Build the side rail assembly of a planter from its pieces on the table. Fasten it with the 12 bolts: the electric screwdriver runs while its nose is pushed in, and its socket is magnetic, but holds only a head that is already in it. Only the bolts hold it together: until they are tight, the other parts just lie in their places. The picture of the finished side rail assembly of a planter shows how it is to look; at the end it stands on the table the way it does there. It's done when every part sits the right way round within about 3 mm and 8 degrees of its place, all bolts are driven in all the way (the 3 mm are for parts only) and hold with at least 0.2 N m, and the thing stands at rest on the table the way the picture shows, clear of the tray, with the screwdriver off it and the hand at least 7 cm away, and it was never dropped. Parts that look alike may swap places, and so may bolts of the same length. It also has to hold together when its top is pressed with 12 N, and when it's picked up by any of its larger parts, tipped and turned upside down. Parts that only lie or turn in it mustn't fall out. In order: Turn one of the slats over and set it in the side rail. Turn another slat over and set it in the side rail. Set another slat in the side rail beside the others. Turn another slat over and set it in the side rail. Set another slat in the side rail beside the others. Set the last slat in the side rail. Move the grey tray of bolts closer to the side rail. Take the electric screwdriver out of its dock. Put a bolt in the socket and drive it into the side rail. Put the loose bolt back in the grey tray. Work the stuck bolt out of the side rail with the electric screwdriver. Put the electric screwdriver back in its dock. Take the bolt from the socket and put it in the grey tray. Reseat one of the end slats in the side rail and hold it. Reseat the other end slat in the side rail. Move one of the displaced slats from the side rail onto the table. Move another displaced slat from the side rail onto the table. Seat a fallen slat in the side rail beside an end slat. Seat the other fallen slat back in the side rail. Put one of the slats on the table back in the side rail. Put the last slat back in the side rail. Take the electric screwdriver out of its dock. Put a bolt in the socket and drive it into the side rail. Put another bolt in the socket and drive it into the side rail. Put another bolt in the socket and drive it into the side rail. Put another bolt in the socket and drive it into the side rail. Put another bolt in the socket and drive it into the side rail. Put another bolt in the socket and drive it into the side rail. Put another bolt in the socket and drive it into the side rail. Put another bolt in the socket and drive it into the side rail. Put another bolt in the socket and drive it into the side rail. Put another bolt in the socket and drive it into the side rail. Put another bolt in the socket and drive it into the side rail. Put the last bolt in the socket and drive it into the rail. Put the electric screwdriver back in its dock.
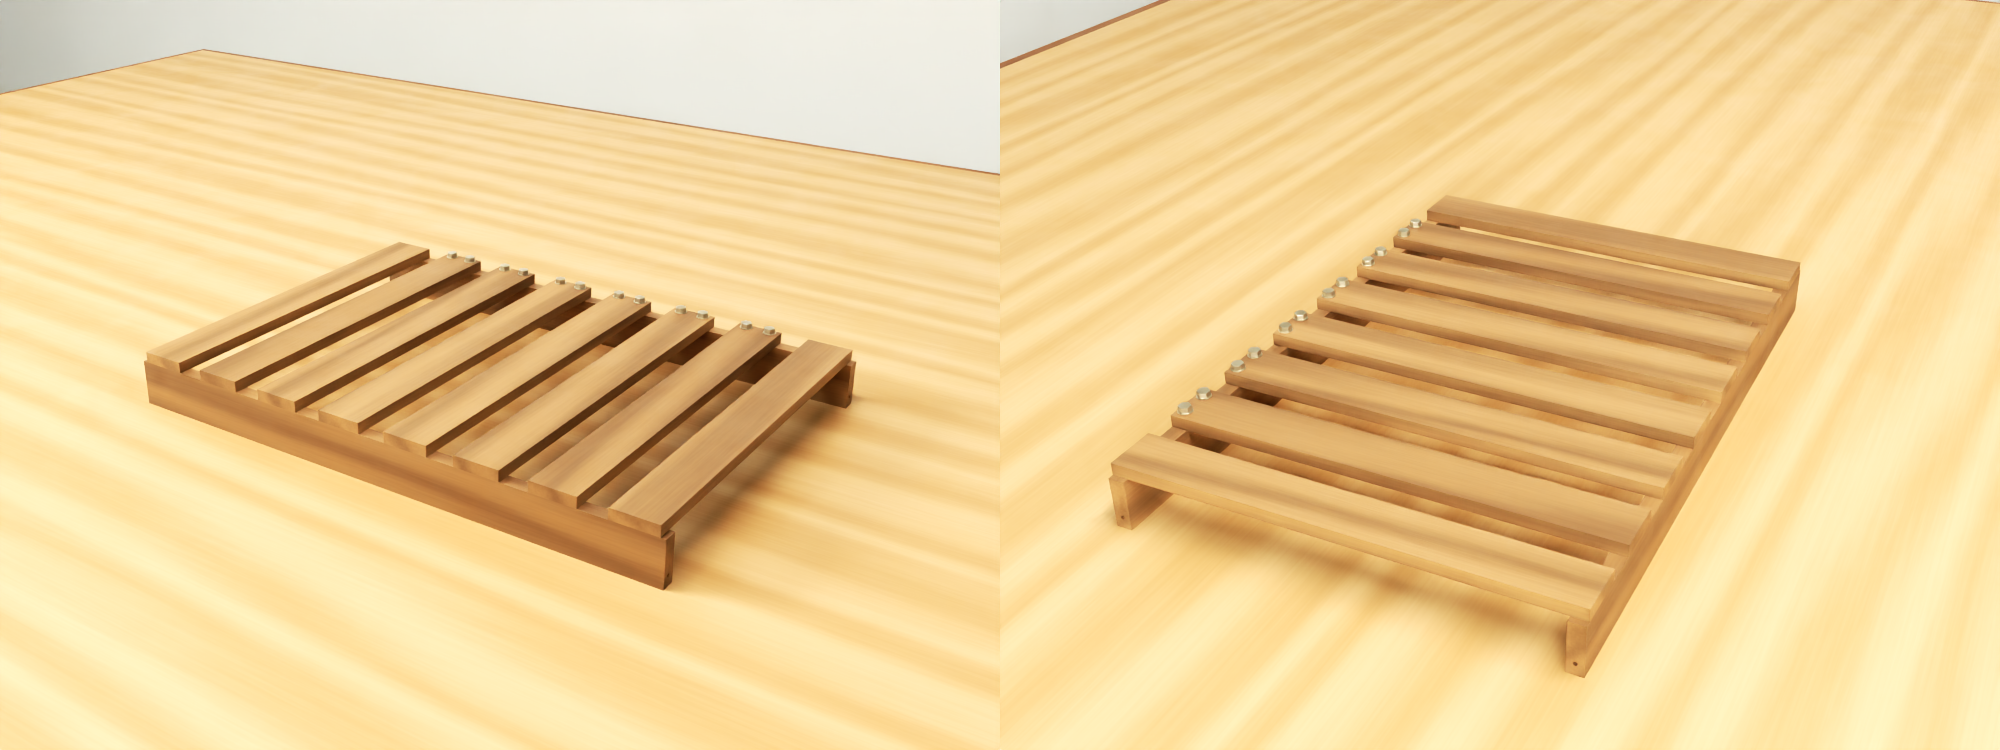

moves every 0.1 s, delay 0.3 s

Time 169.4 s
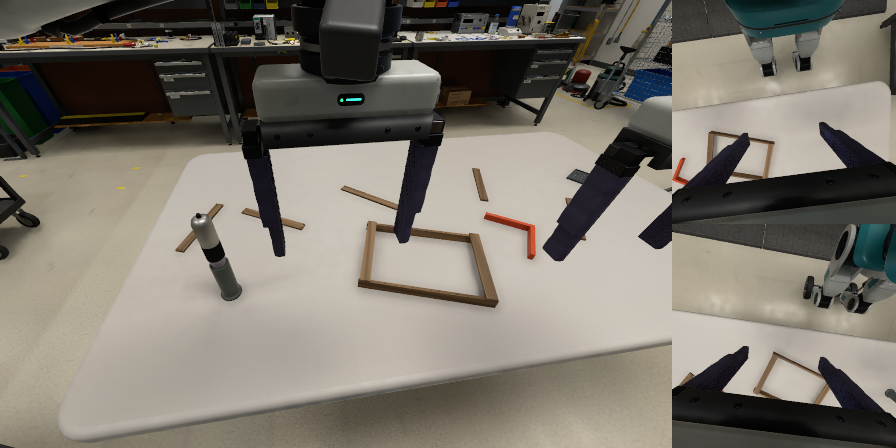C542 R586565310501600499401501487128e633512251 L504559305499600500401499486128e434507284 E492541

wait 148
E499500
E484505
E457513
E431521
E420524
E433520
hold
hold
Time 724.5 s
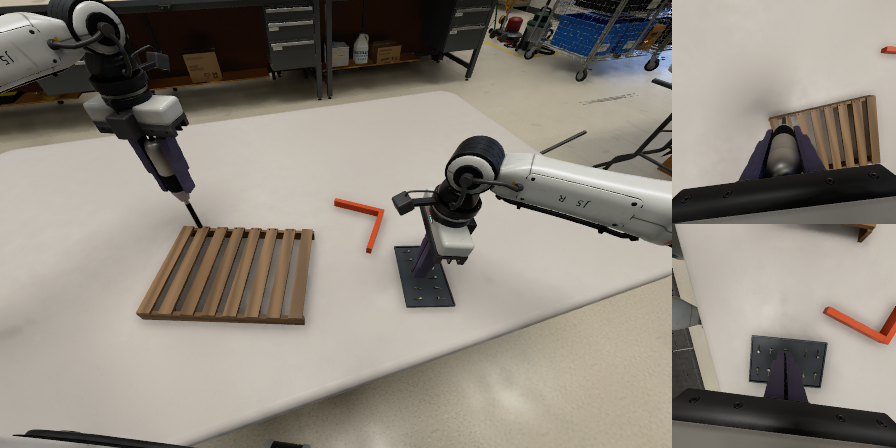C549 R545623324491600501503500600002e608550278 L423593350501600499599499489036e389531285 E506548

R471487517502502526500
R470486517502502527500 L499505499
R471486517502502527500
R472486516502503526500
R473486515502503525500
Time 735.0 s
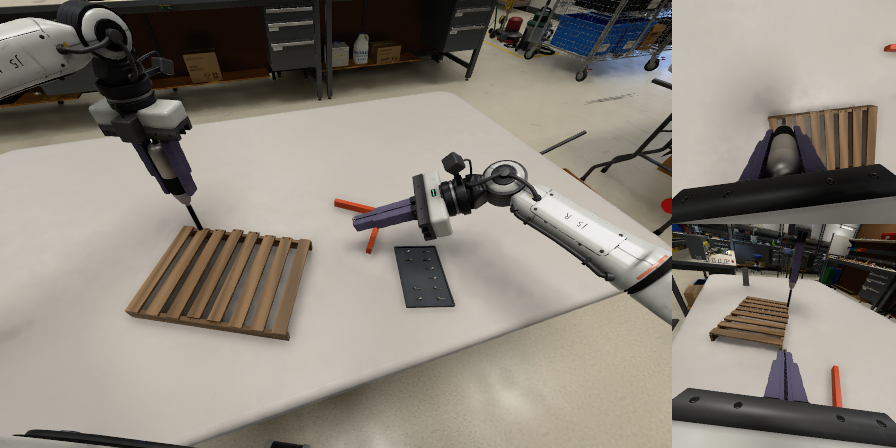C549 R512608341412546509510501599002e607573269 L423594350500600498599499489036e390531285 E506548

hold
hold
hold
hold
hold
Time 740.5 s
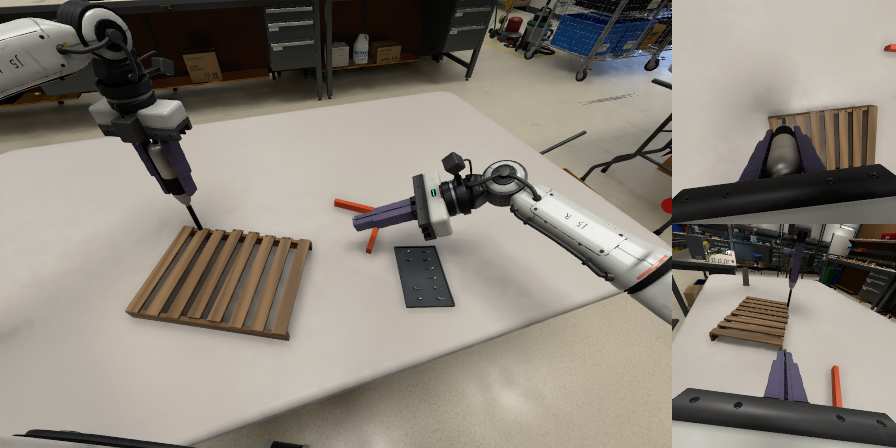C549 R512608341412546509510501599002e607573269 L423595350500600498599499489036e389531285 E506548

hold
hold
hold
hold
hold
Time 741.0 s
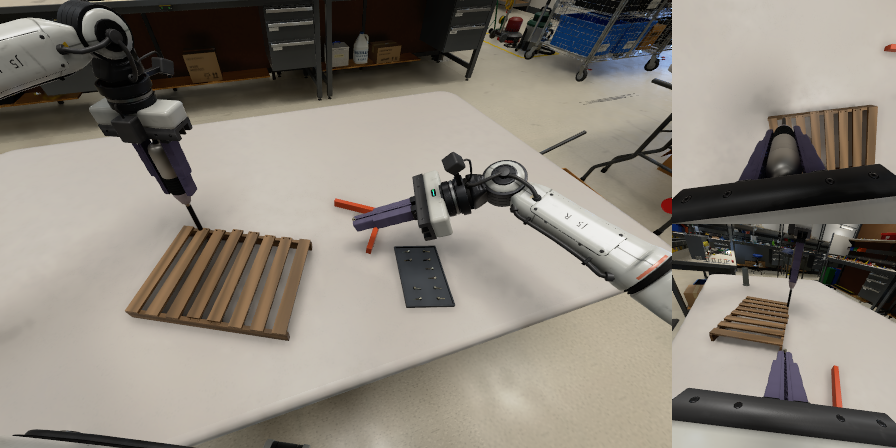C549 R512608341412546509510501599002e607573269 L423595350500600498599499489036e389531285 E506548

hold
hold
hold
hold
hold
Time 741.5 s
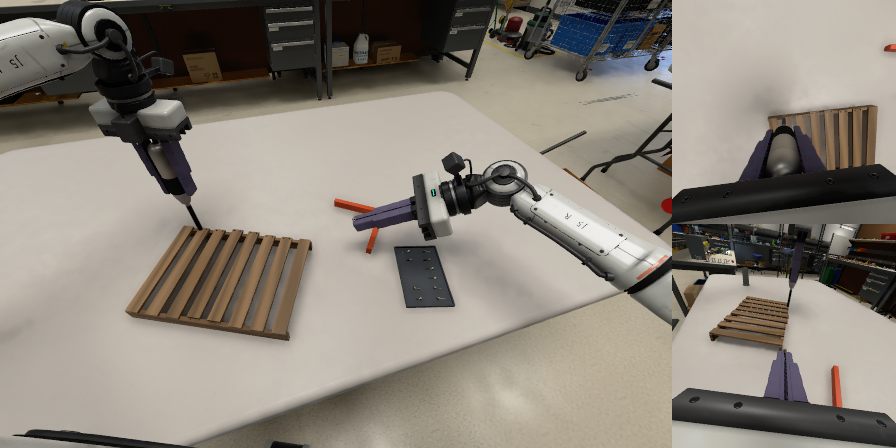C549 R512608341412546509510501599002e607573269 L423594350500600498599499489036e389531285 E506548

hold
hold
hold
hold
hold
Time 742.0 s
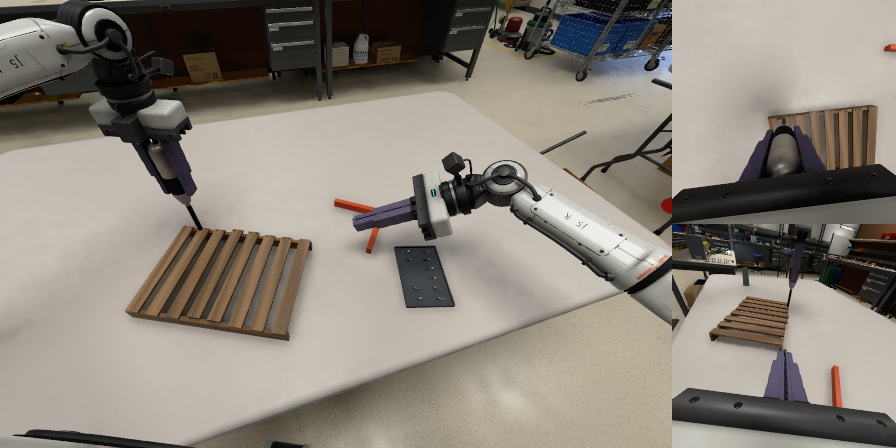C549 R512608341412546509510501599002e607573269 L423595350500600498599499489036e389531285 E506548

hold
hold
hold
hold
hold
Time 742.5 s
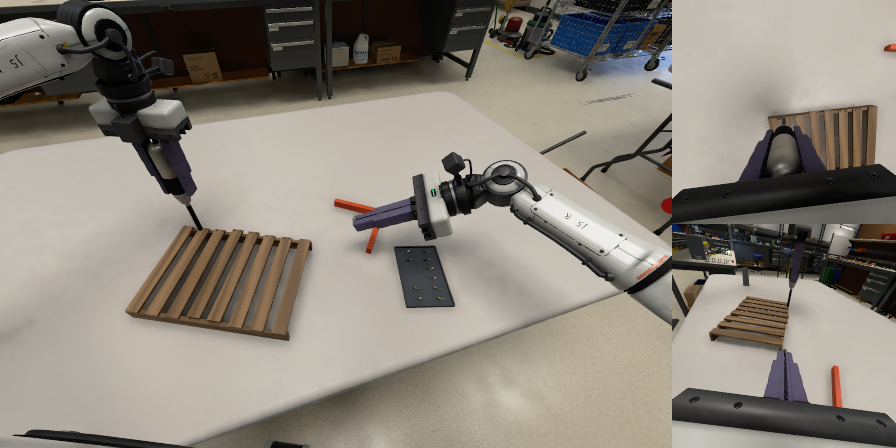C549 R512608341412546509510501599002e607573269 L423594350500600498599499489036e390531285 E506548

hold
hold
hold
hold
hold
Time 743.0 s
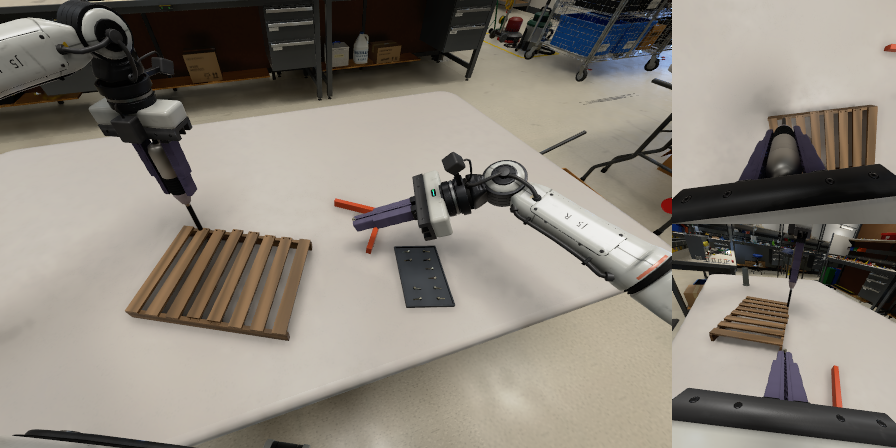C549 R512608341412546509510501599002e607573269 L423594350500600498599499489036e389531285 E506548

hold
hold
hold
hold
hold
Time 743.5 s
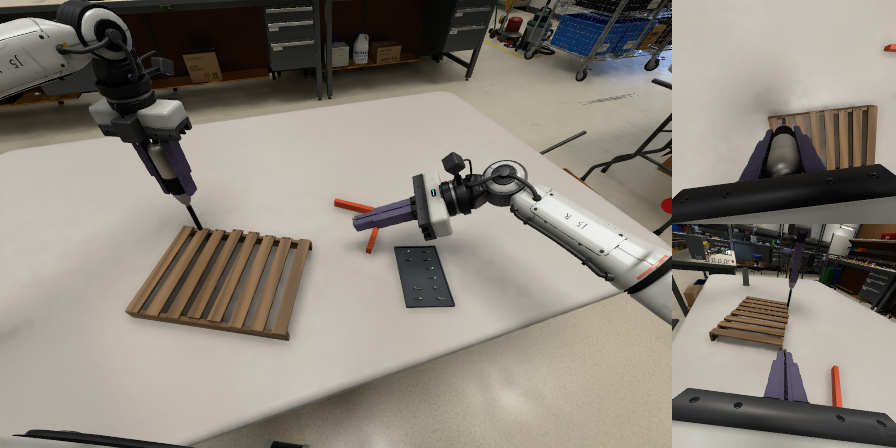C549 R512608341412546509510501599002e607573269 L423594350500600498599499489036e389531285 E506548

hold
hold
hold
hold
hold
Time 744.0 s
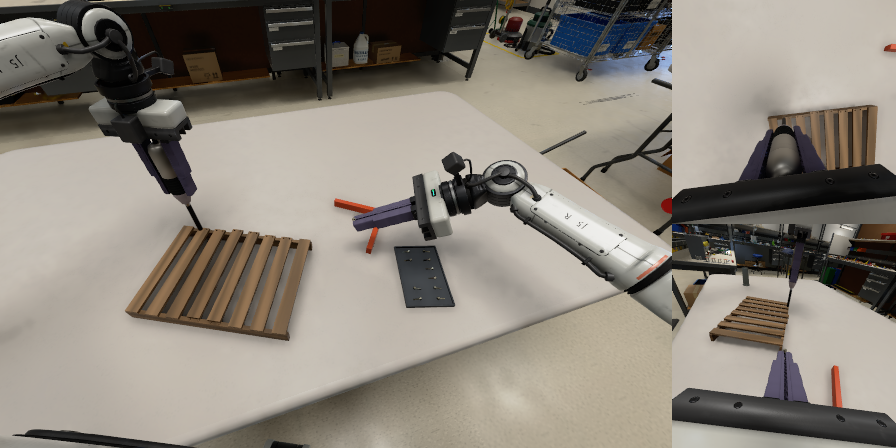C549 R512608341412546509510501599002e607573269 L423594350500600498599499489036e390531285 E506548

hold
hold
hold
hold
hold
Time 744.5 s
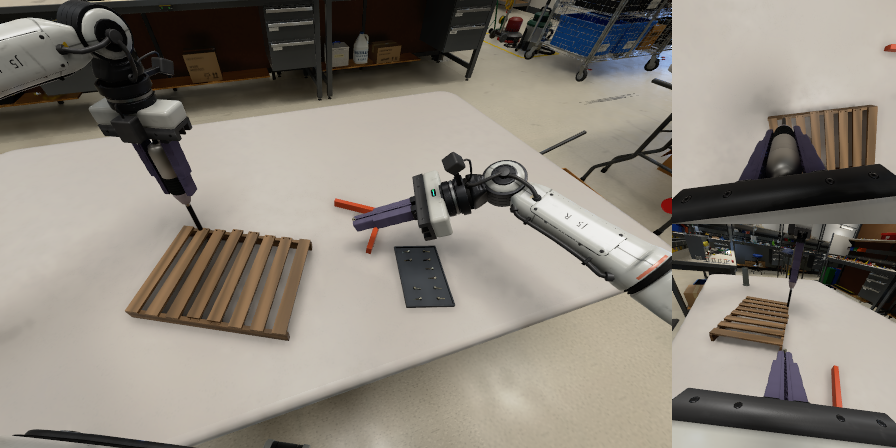C549 R512608341412546509510501599002e607573269 L423594350500600498599499489036e389531285 E506548

hold
hold
hold
hold
hold
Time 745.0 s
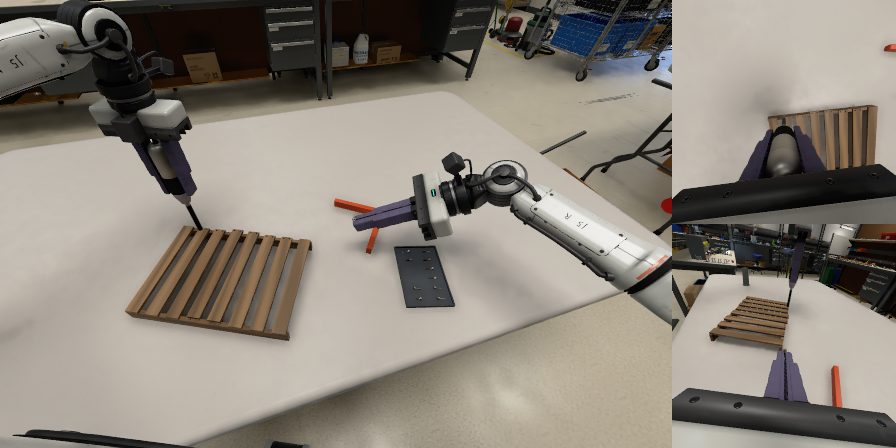C549 R512608341412546509510501599002e607573269 L423594350500600498599499489036e390531285 E506548

hold
hold
hold
hold
hold
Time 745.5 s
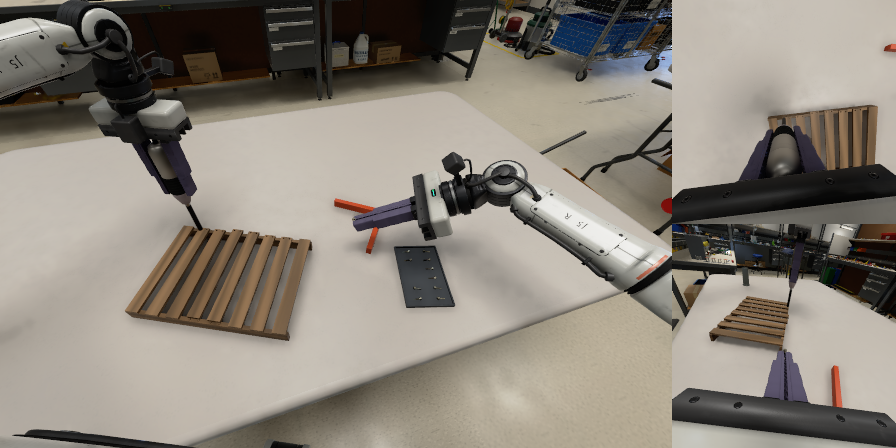C549 R512608341412546509510501599002e607573269 L423595350500600498599499489036e389531285 E506548

hold
hold
hold
hold
hold
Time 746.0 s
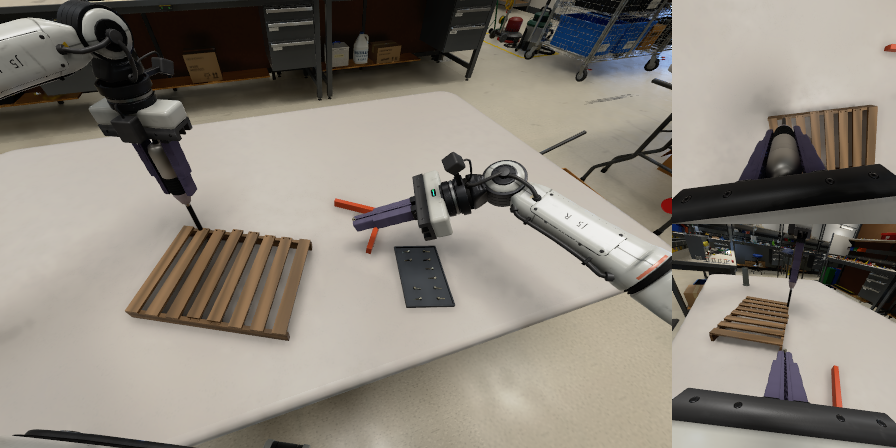C549 R512608341412546509510501599002e607573269 L423595350500600498599499489036e389531285 E506548

hold
hold
hold
hold
hold
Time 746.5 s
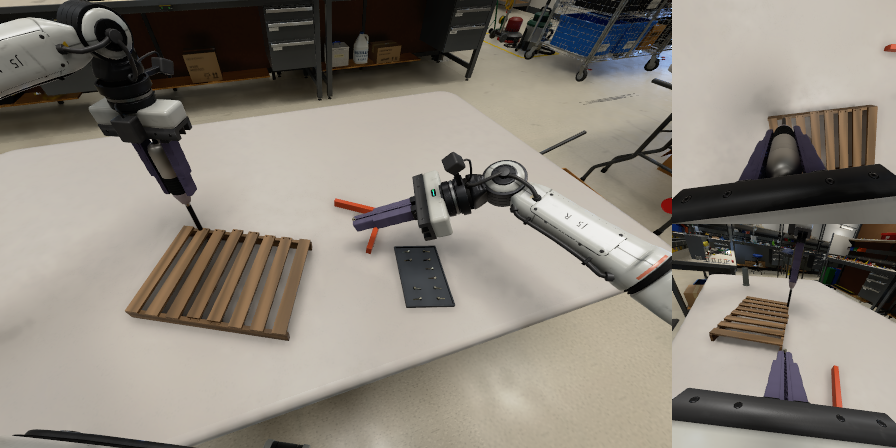C549 R512608341412546509510501599002e607573269 L423594350500600498599499489036e390531285 E506548

hold
hold
hold
hold
hold
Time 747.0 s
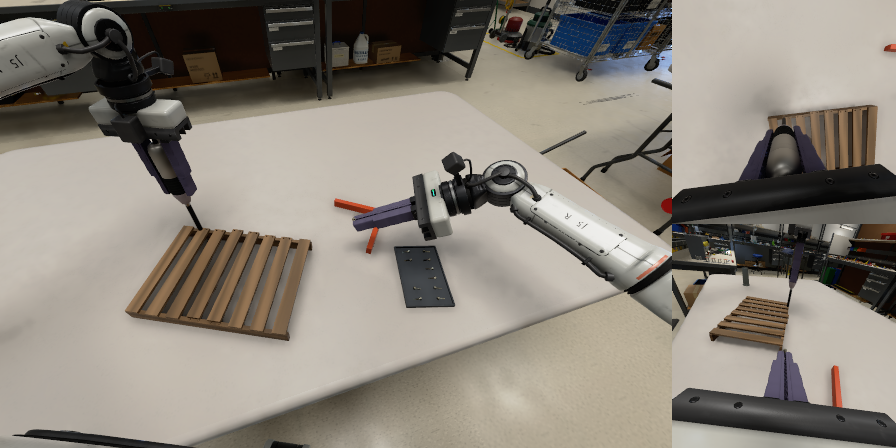C549 R512608341412546509510501599002e607573269 L423594350500600498599499489036e390531285 E506548

hold
hold
hold
hold
hold
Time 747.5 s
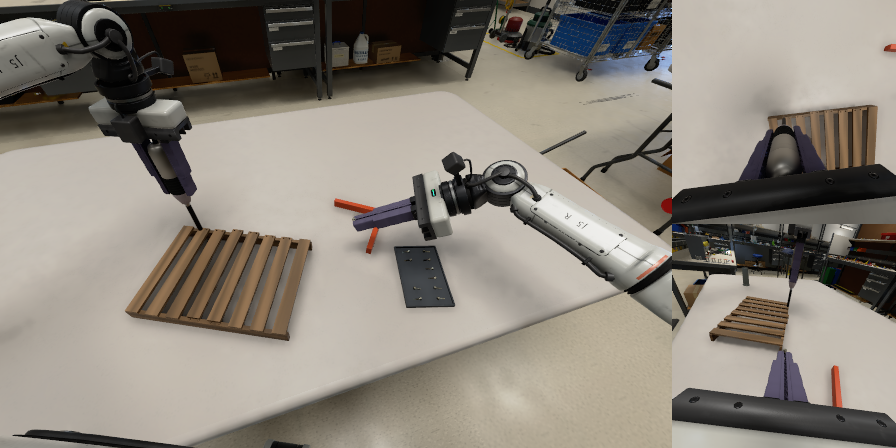C549 R512608341412546509510501599002e607573269 L423594350500600498599499489036e389531285 E506548

hold
hold
hold
hold
hold
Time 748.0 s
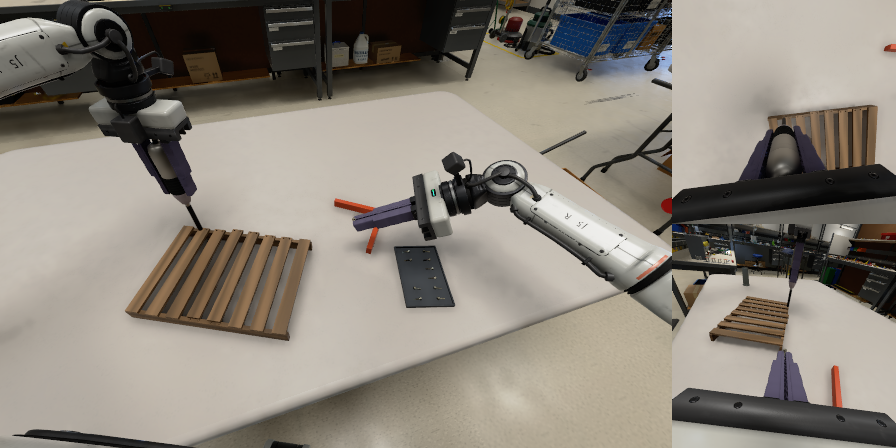C549 R512608341412546509510501599002e607573269 L423595350500600498599499489036e389531285 E506548

hold
hold
hold
hold
hold
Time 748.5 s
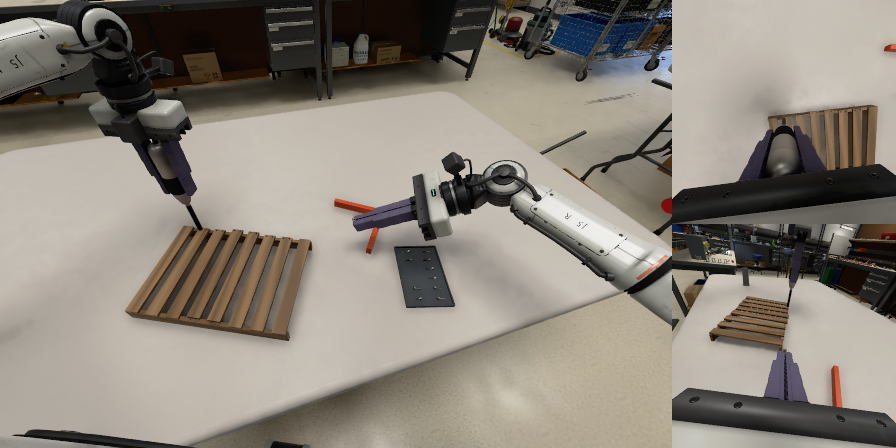C549 R512608341412546509510501599002e607573269 L423595350500600498599499489036e390531285 E506548

hold
hold
hold
hold
hold
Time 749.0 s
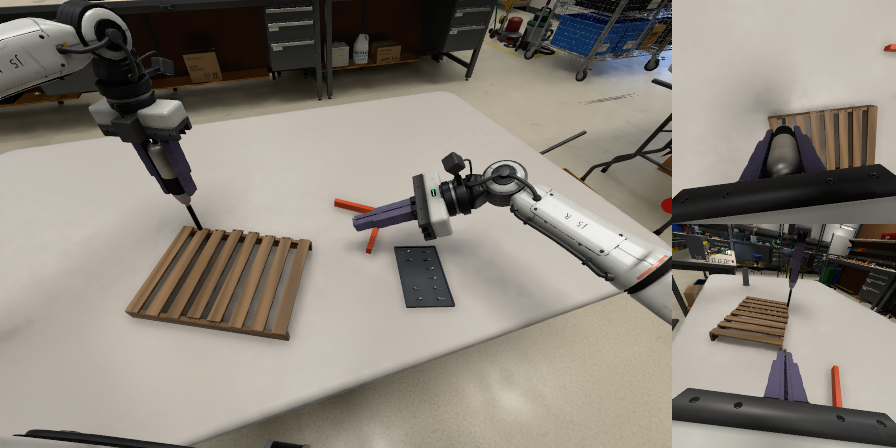C549 R512608341412546509510501599002e607573269 L423594350500600498599499489036e390531285 E506548

hold
hold
hold
hold
hold
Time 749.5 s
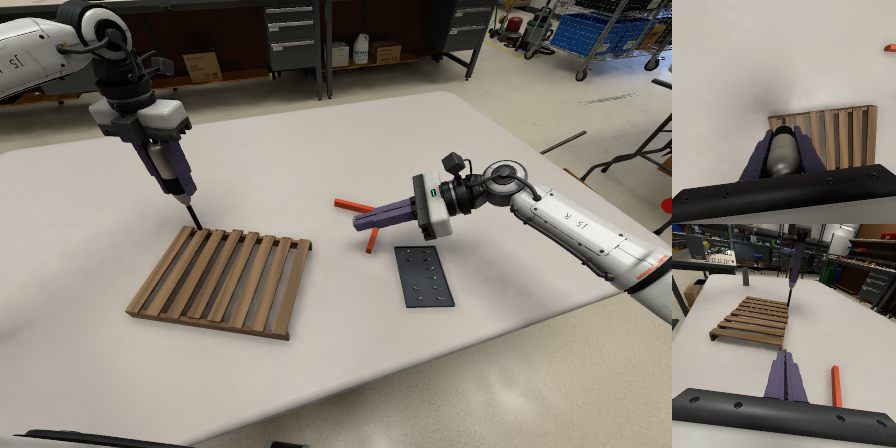C549 R512608341412546509510501599002e607573269 L423594350500600498599499489036e390531285 E506548

hold
hold
hold
hold
hold
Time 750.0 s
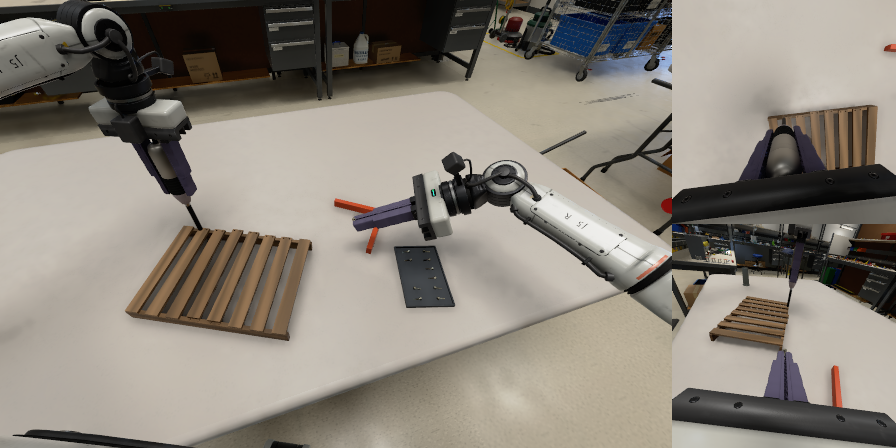C549 R512608341412546509510501599002e607573269 L423594350500600498599499489036e390531285 E506548

L499503500
L499500501
L498499501501500497500
L495500501501500494500
L490501501501500489500
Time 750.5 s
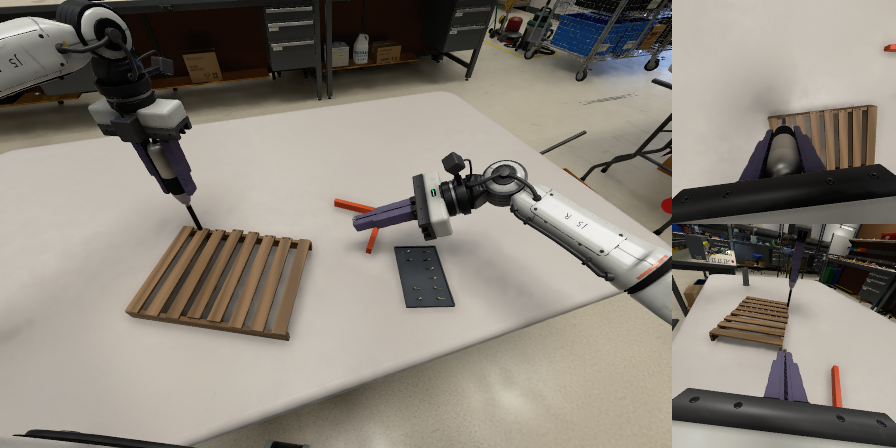C549 R512608341412546509510501599002e607573269 L423594350500600498599499489036e390531285 E506548

L485503502500500483500
L483504502499500480500
L484506502500500479500
L488507501501501481500
L492508500500500483500
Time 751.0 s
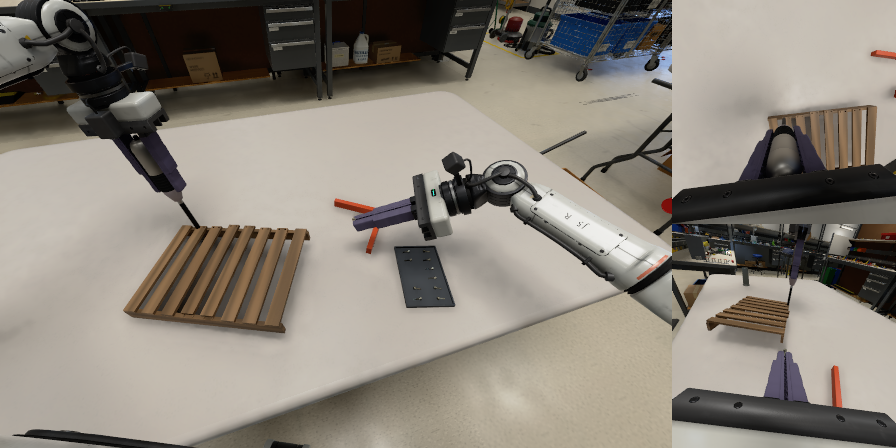C549 R512608341412546509510501599002e607573269 L417593351517598496598483490036e387532283 E506548

L499505499499500488500
L506500498
L515494496500500493500
L522488495500499493500
L531487495502498494500
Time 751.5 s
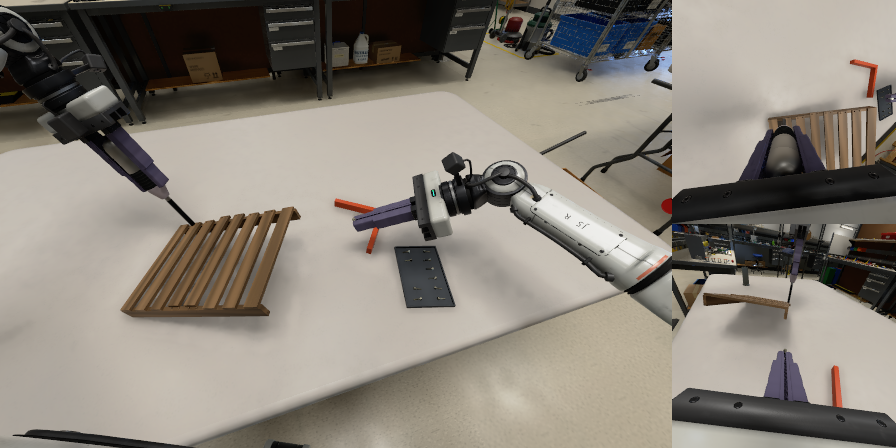C549 R512608341412547509510501599002e607573269 L411593352536593495593464490036e385535281 E506548

L540485495503498493500
L546487494502499492500
L549490493501499492500
L550490493501499492500e499499499
L550489495502498491500
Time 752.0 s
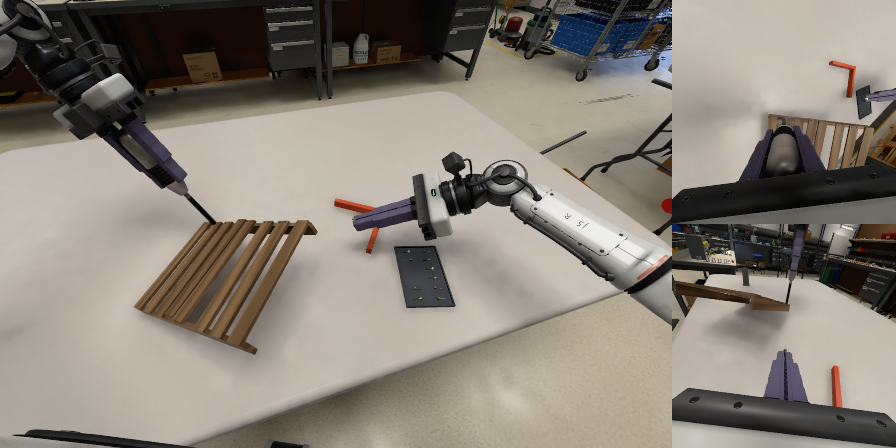C549 R512608341412546509510501599002e607573269 L426586348542591493590458490036e385535280 E506548

R496502500 L549490495502498491500
R490504500 L546491493500499492500
R484504502 L548490492501499491500
R481503502 L548489491501499492500
R481501501 L545490492500499493500
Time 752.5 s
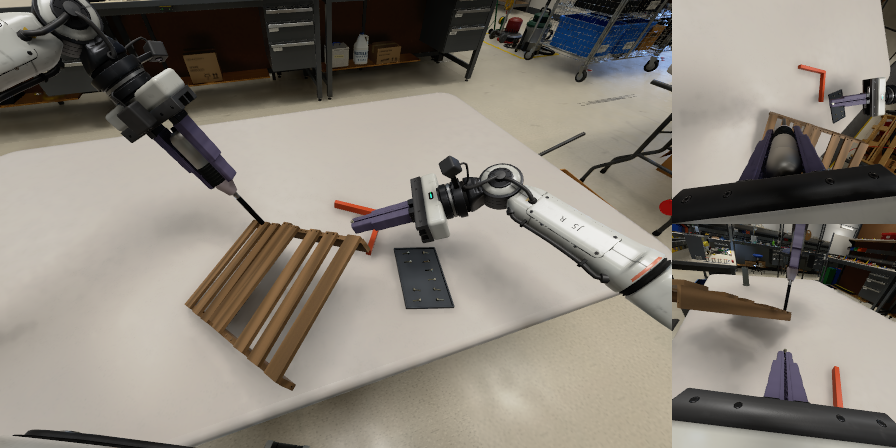C549 R510610341412546508510501599002e607573270 L452583345549587493586450491036e387535283 E506548

R485499502 L541492495500499493500e508499506
R490497501e497500506 L530494497
R494496500 L520494499501499495500
L509496499502499495500
hold
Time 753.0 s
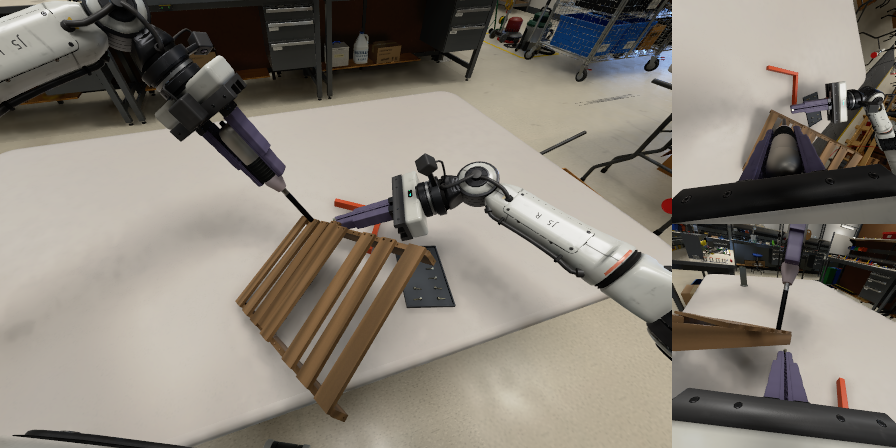C549 R502609342412547508510501599002e602574273 L476577341556582492582443492036e392533287 E506548

hold
hold
hold
R498500499
hold
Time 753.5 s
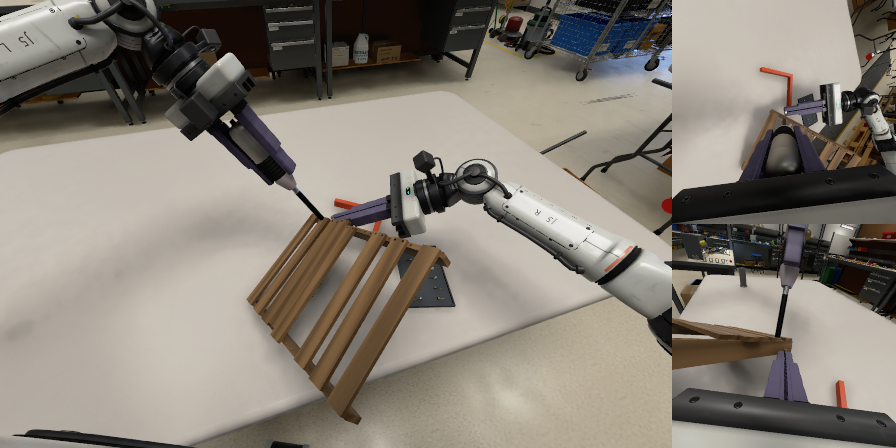C548 R500606343412547510512501599002e600571273 L478575341557582493581442490036e391530290 E506548

hold
hold
hold
hold
hold
